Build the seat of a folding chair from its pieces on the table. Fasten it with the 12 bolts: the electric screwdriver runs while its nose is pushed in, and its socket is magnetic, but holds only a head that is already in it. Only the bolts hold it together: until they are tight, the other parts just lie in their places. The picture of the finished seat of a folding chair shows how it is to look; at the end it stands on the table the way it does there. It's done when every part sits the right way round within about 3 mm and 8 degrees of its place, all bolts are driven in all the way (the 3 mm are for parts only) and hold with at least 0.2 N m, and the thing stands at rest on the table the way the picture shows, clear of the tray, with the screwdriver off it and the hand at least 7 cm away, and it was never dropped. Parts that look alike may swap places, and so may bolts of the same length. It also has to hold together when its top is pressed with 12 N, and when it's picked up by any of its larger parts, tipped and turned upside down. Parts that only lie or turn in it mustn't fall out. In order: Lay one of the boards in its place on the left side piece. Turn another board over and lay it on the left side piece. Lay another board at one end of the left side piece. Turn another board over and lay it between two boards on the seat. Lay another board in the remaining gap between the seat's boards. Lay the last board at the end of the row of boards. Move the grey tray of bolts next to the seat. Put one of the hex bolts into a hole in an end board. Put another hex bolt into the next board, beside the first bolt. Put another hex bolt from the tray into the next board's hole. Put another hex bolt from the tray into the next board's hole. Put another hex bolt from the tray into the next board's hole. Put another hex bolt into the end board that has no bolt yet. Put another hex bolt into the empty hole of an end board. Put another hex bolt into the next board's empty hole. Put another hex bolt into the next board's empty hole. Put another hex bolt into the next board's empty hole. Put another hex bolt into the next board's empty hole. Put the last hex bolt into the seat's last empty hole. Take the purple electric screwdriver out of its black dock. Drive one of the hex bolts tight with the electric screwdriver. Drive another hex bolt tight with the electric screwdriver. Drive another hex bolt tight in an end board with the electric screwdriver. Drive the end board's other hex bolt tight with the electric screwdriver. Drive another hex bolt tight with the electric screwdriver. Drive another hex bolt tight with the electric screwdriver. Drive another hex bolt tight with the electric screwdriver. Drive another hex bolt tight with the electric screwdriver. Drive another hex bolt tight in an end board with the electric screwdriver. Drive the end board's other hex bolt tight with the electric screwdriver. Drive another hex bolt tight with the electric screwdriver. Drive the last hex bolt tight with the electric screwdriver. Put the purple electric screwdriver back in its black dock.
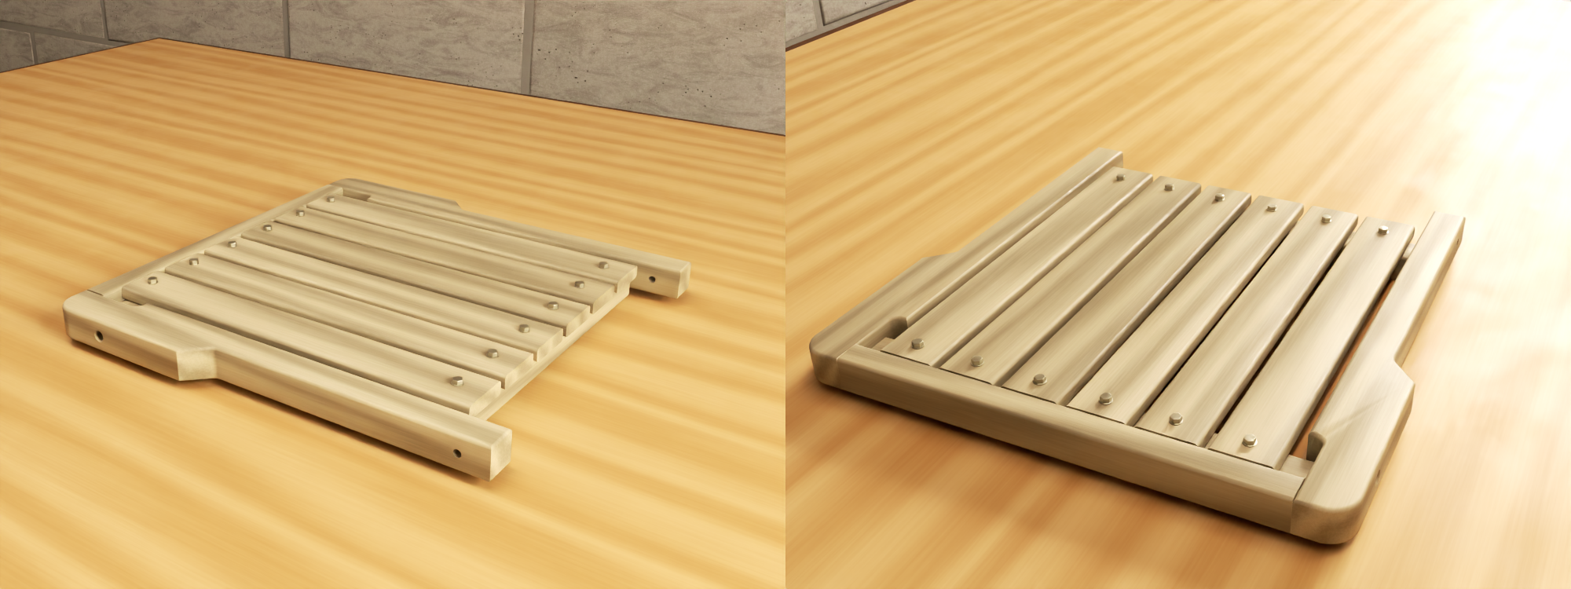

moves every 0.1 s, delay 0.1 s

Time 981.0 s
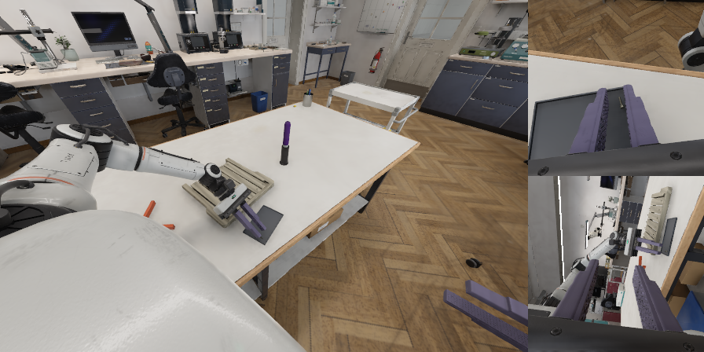C542 R589594273422500563500600499046e617561169 L497641330565564459445502416021e407550324 E538542

hold
hold
hold
hold
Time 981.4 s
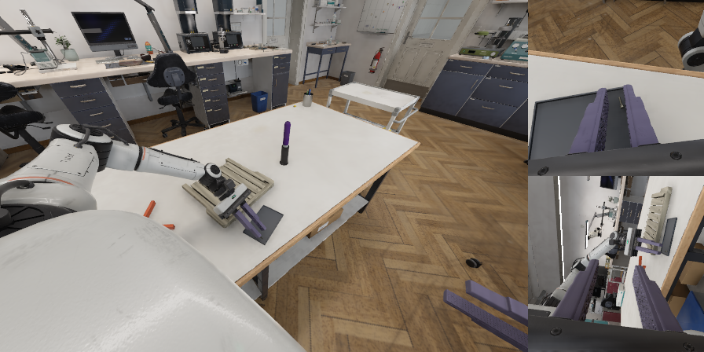C542 R589594273422500563500600499046e617561169 L497641330565564459445502416021e407550324 E538542

hold
hold
hold
hold
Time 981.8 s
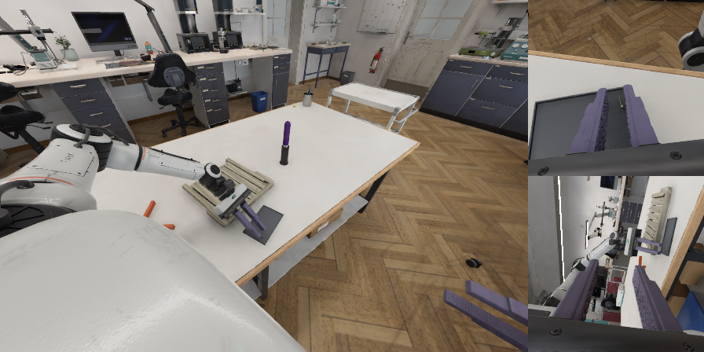C542 R589594273422500563500600499046e617561169 L497641330565564459445502416021e407550324 E538542

hold
hold
hold
hold
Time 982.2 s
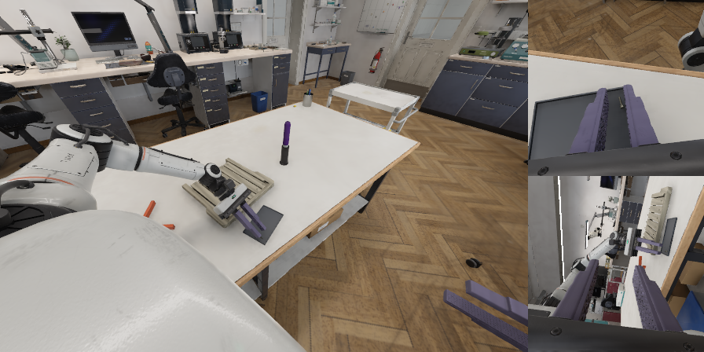C542 R589594273422500563500600499046e617561169 L497641330565564459445502416021e407550324 E538542

hold
hold
hold
L500501500500500500503
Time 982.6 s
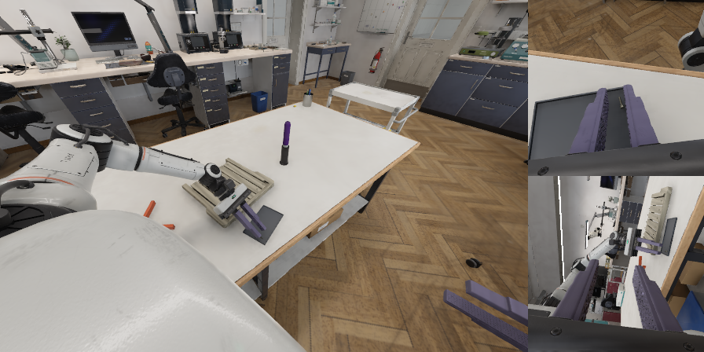C542 R589594273422500563500600499046e617561169 L497641330565564459445502416021e407550324 E538542

L500504500500501500500
L499507500500502500500
L499507500500502500500
L500506500500501500496
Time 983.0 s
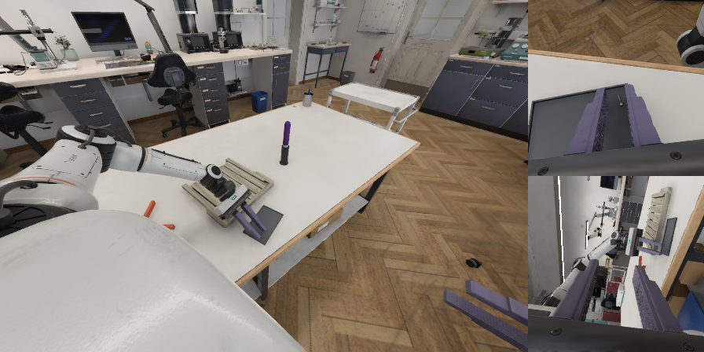C542 R589594273422500563500600499046e617561169 L497643330564564458444502417024e408551325 E538542

L500504500
L500503500
hold
hold
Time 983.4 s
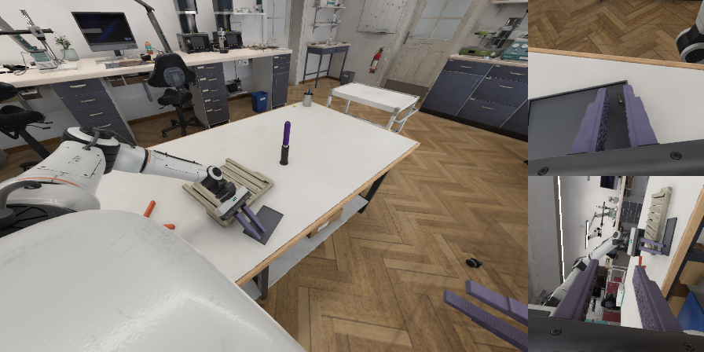C542 R589594273422500563500600499046e617561169 L497645330564564457443502418020e409553325 E538542

L500500500500500500496
hold
L500500500500500500496
hold
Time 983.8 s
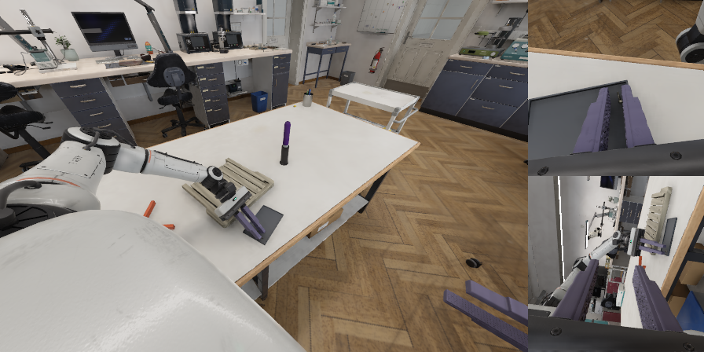C542 R589594273422500563500600499046e617561169 L497645330564564457443502418012e409553325 E538542

hold
hold
hold
hold
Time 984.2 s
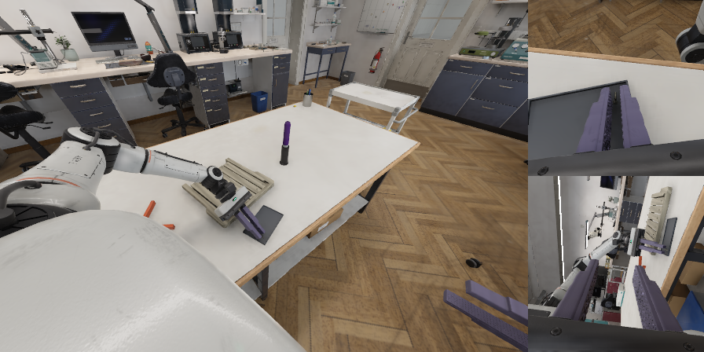C542 R589594273422500563500600499046e617561169 L497645330564564457443502418012e409553325 E538542

L500500500500500500503
hold
hold
hold
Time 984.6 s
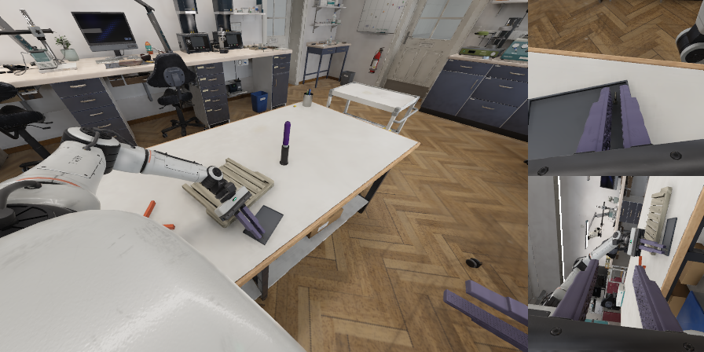C542 R589594273422500563500600499046e617561169 L497645330564564457443502418012e409553325 E538542

L500500500500500500496
hold
hold
hold
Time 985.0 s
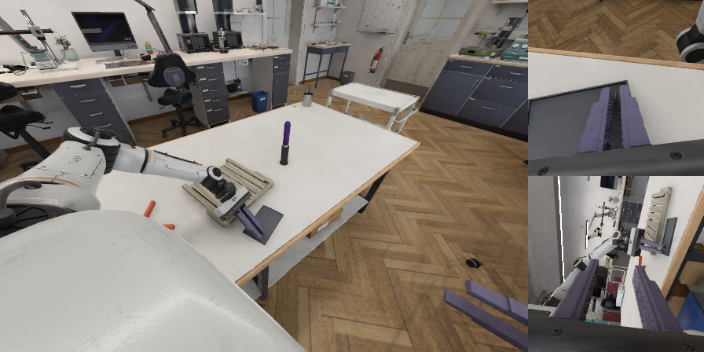C542 R589594273422500563500600499046e617561169 L497645330564564457443502418011e409553325 E538542

hold
hold
hold
L500500500500500500503
